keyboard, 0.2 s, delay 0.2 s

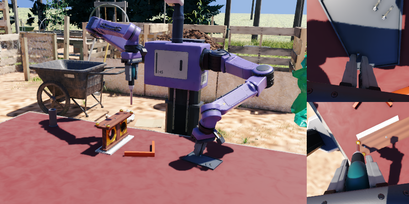R -98 286 1427, 0 100 0, -60 0 -80, 35. L 212 571 1224, -14 95 28, -89 0 -45, 11. Base. Camera 593, 1 27 96, 100 -2 0

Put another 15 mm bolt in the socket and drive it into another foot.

R> x10 L> x4
